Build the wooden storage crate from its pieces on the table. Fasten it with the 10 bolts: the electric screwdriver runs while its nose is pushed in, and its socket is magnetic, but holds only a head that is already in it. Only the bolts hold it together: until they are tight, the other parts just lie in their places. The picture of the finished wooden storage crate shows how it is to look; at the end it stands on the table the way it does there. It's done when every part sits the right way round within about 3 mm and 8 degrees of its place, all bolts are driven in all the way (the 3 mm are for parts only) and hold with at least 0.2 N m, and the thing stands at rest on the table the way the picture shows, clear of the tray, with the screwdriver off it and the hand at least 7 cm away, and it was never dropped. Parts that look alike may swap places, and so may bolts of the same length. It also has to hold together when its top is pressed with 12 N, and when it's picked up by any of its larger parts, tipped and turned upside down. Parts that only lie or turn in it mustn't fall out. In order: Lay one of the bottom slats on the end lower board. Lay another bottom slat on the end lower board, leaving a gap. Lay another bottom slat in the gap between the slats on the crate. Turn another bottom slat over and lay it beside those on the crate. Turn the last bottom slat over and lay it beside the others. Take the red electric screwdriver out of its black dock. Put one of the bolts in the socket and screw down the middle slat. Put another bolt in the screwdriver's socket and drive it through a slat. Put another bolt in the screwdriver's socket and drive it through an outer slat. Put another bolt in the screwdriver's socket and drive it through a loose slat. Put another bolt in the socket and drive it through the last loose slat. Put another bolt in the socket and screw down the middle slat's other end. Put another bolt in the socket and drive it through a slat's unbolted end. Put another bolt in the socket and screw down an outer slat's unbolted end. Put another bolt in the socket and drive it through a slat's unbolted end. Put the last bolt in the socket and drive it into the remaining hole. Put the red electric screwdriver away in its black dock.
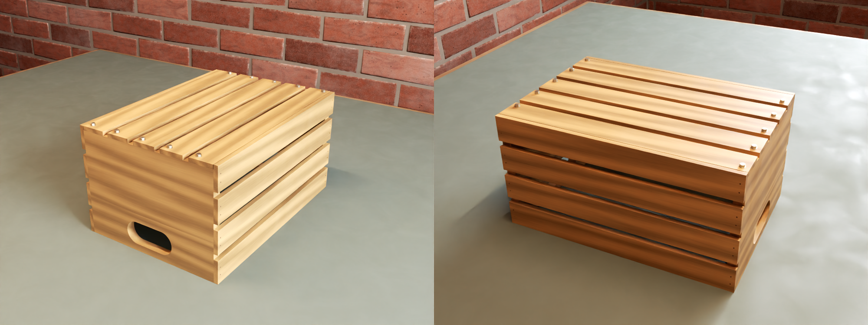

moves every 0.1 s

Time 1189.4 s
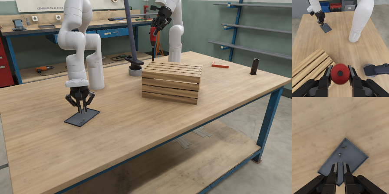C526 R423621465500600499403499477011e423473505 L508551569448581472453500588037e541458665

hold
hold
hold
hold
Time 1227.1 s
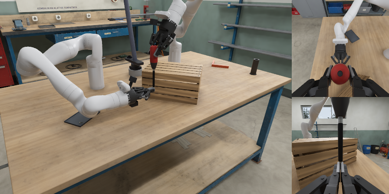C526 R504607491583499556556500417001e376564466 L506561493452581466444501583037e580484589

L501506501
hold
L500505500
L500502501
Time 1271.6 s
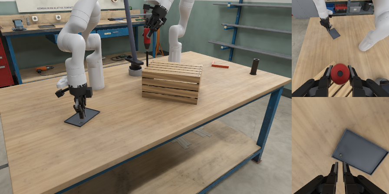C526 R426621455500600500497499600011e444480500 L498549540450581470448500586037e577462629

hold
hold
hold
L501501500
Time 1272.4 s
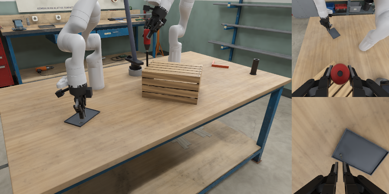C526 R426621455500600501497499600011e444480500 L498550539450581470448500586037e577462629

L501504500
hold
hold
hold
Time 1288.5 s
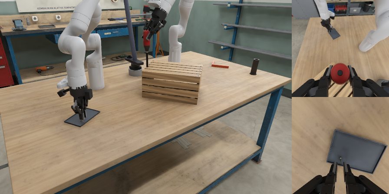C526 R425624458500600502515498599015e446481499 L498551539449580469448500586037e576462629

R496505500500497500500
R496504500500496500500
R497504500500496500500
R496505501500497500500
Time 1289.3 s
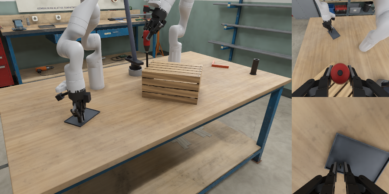C526 R422628459499600502509498600015e443483496 L498551539449580469448500586037e576462629

R500504500
R500504500
R500503501
R500500500
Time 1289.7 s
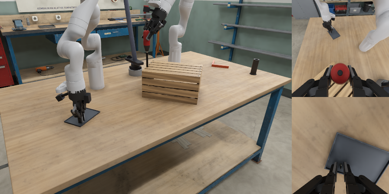C526 R423629458500600501509499600015e443483495 L498551539449580469448500586037e576462629

hold
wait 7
R500500500500500500485
hold
hold
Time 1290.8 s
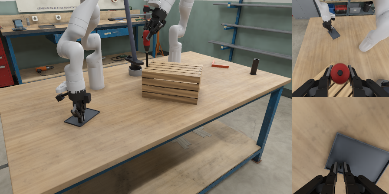C526 R422629458500600501509499600006e443483495 L498551539449580469448500586037e576462629

R500500501
hold
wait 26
R500499500
R500495500
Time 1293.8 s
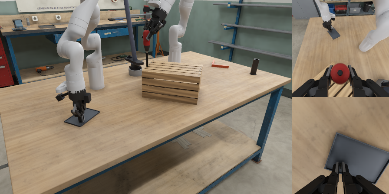C526 R422629459500600502509498600006e443483496 L498551539449580469448500586037e576462629

R497493502
R492496506
R489501509
R493503505
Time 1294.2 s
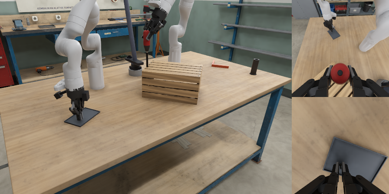C526 R420627461500600502509499600006e441482497 L498551539449580469448500586037e576462629

R498505501
R500505500
R500503499500499500515
R500501500500499500507
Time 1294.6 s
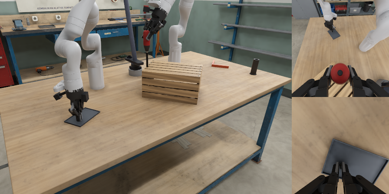C526 R419629461500600501509499600006e441482496 L498551539449580469448500586037e576462629

R500501500500500500500
hold
hold
hold
R500499500
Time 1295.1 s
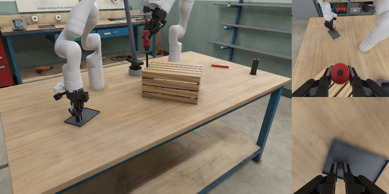C526 R419629461500600501509499600013e441482496 L498551539449580469448500586037e576462629

R499495500
R501491500500500500503
R506487499500500500503
R511485500500500500503
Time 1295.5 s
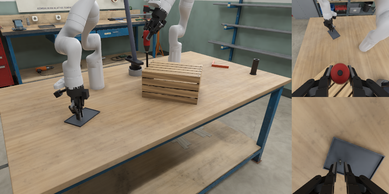C526 R421624461500600501509499600016e442481498 L498551539449580469448500586037e576462629

R512485500500500500494
R510488500500500500500
R506493499
hold
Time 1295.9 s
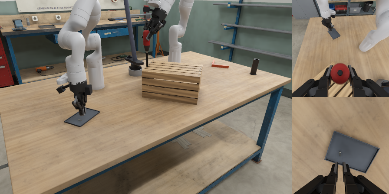C526 R424620461500600501509499600011e444478503 L498551539449580469448500586037e576462629

hold
hold
hold
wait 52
R500501500
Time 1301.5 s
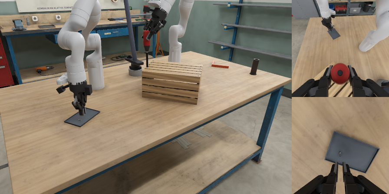C526 R424620461500600501509499600011e444478503 L498551539449580469448500586037e576462629

R499503500500499500500
R499505500
R498505500500499500500
R499505500500498500500
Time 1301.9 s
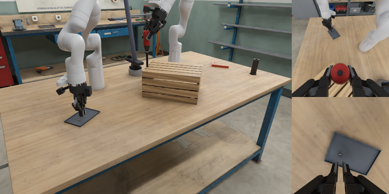C526 R424622461500600501507499600011e444479502 L498551539449580469448500586037e576462629

R499506500
R499506501500498500500
R498505501499498500500
R498505500
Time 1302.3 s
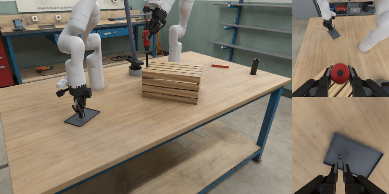C526 R423625461500600501504499600011e443480500 L498551539449580469448500586037e576462629

R499506500500499500500
R499506501500498500500
R499505500
R499505500
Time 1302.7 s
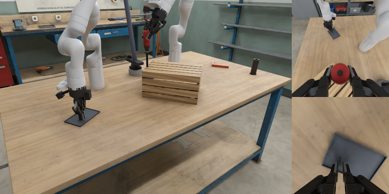C526 R422627461500600500503500600011e442481498 L498551539449580469448500586037e576462629

R500505500 L503508501
R500505500
R501505500 L503507501
R501505499
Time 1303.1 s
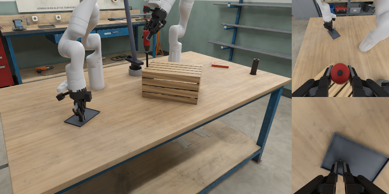C526 R423629461499600500503500600011e442482497 L498551539449580469448500586037e576462629

hold
R500500500
hold
hold
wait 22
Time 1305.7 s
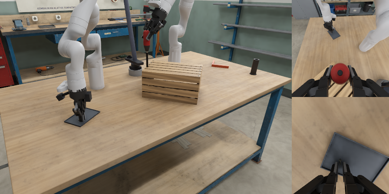C526 R423629461500600500503500600011e442482497 L498551539449580469448500586037e576462629

hold
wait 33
R500500500500500500489
hold
hold
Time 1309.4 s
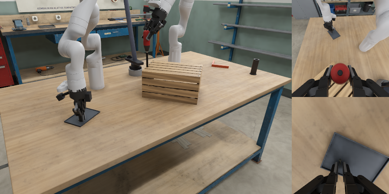C526 R423629461500600500503500600011e442482497 L498551539449580469448500586037e576462629

hold
hold
hold
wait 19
L503508502
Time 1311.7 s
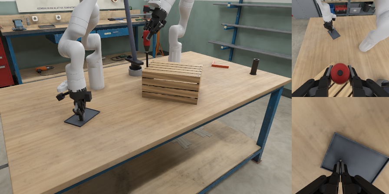C526 R423629461500600500503500600002e442482497 L498551539449580469448500586037e576462629

hold
hold
hold
hold
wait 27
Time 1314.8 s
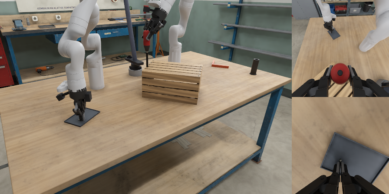C526 R423629461500600500503500600002e442482497 L498551539449580469448500586037e576462629

L503507501
hold
hold
hold
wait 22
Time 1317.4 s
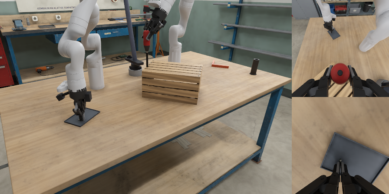C526 R423629461500600500503500600002e442482497 L498551539449580469449500586037e576462629

R500498500 L503504502
R500490499 L502494501
R502480499501497499500 L502482501
R508476502502487495500 L502474501
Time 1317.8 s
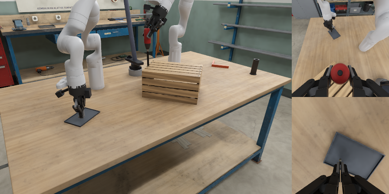C526 R423623461501600501498499600002e442479500 L499547539450581469448501586037e575462630

R513479506504477491500 L499470496
R515485505504473489500 L500484479
R515491505503474488500 L502495460500499500500
R514494506502475488500 L507506450500498501500
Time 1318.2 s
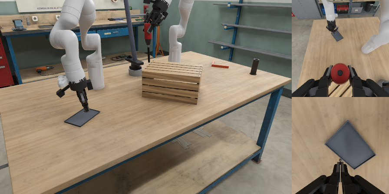C526 R429618463513599507465498594002e432476502 L499541531451581469448501585037e574463624

R515494506501475488500 L510510449e511520453
R516494505500476487500 L513513450499498500500
R516495506500476487500 L512511454
R517496506499476487500 L509510460500498500500
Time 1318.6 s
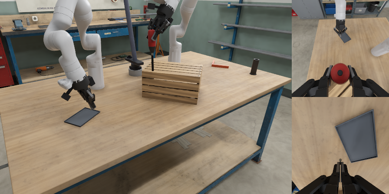C526 R436615465528595516431508572002e423477500 L504547507451581468446501584037e577472606

R519496506498476486500 L509511464
R519496506497477485500 L506513470
R519495505496478485500 L504513474499499500500
R519496507496478484500 L500511480
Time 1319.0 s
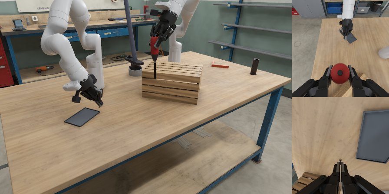C526 R445613468540589523414528543002e415479497 L506553495452581467445501583037e577479594

R520496506495478484500 L498510486499499500500e501510487
R520496507494478483500 L497508494
R520495508493478483500 L499506499
R518495506492479483500 L501503501
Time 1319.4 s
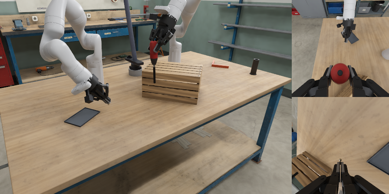C526 R453611470552580530415552510002e407483493 L505556492452581467444501583037e577482590

R520496506492479482500
R520498507492480481500
R521498507491481480500
R521497507490482480500
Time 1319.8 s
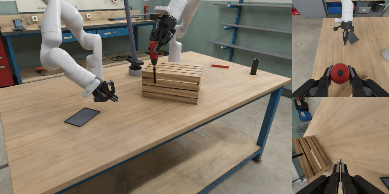C526 R462610473563569537434572478002e398490487 L506557492452581466444501583037e577482590

R521497508489482480500
R520497508489483479500
R520497507489483478500
R521498507488484478500
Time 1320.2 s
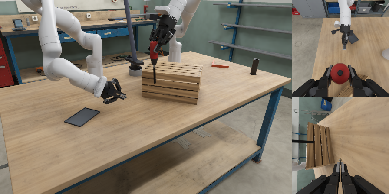C526 R471608476571555543467581451002e390501482 L506556492452581466444501583037e577482590

R521498508487485477500
R521498509486487477500
R521498508486488476500
R521498508486488476500
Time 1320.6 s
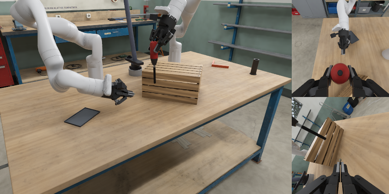C526 R480607480578539549506573432002e381515476 L506556492452581466444501583037e577482590

R520498507485489476500
R521498509485490475500
R521498509485492475500
R520498508484493474500
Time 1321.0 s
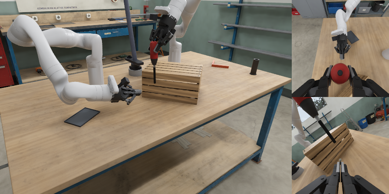C526 R489606483582521553539547421002e375534471 L506556492452581466444501583037e577482590

R519498508484494474500
R519498508485495474500
R519499509485496476500
R520500511488498481500
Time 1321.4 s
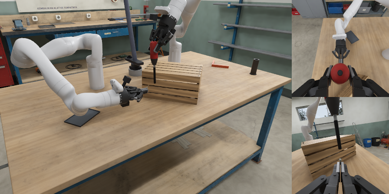C526 R497606487583504556555510417002e372555468 L506556492452581466444501583037e577482590

R521501511492499486500
R517501510496500493500
R512501507499500498500
R507499505
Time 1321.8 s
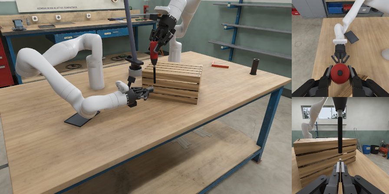C526 R503606490583499556556500417002e375565466 L506556492452581467444501583037e577482590

R504500504
R502500502
hold
hold
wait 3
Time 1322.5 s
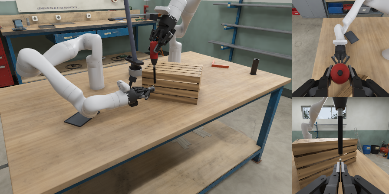C526 R504606491583499556556500417002e375565466 L506557492452581466444501583037e577482590

hold
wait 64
R500500500500500500507
L498501498
L495503497
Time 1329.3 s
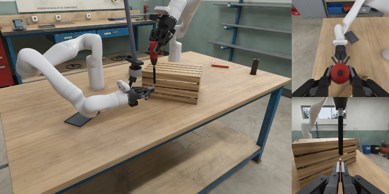C526 R504606491583499556556500417002e375565466 L505557492452581466444501583037e577482590

L495505497
L498503498
L501502500
L500502501
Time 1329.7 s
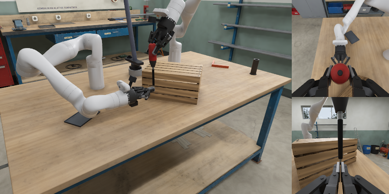C526 R504606491583499556556500417003e375565466 L504559491452581467444501583037e576483589

L500503500
L500505500
L501506500
L501505500
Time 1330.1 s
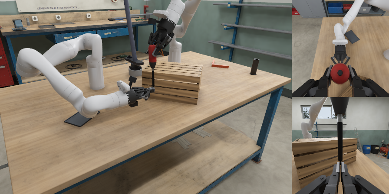C526 R504607491583499556556500417003e375565466 L504560491452581466444501583037e576483588

hold
hold
R500499500
L500500500500500500500
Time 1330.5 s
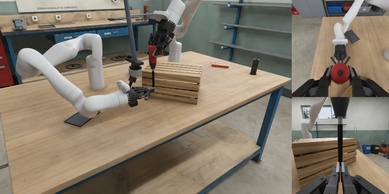C526 R504607491583499556556500417003e375565466 L504561491452581467444501583037e577484588

hold
R500499500500500499490 L500501500
hold
hold
R500498500500500500500
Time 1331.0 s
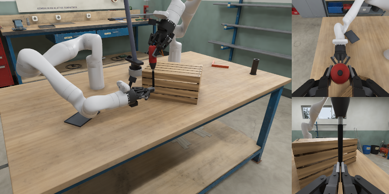C526 R504607491583499556556500417002e375566466 L504561491452581467444501583037e577484588

hold
hold
hold
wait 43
R500500500500500500514
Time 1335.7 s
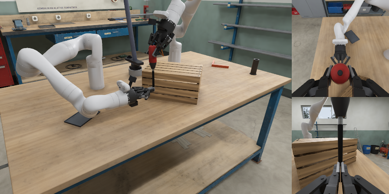C526 R504606491583499556556500417002e375565466 L504561491452581467444501583037e577483588

R500500500500500500513
hold
hold
hold
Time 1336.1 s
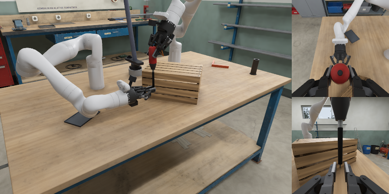C526 R504606491583499556556500417019e375565466 L504562491452581467444501583037e577484588

hold
hold
hold
hold
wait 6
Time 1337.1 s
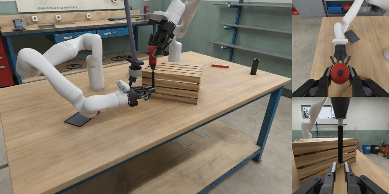C526 R504606491583499556556500417019e375565466 L504561491452581467444501583037e577484588

hold
hold
hold
hold
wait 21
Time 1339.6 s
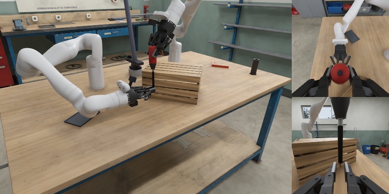C526 R504606491583499556556500417019e375565466 L504562491452581467444501583037e577484588

hold
hold
hold
hold
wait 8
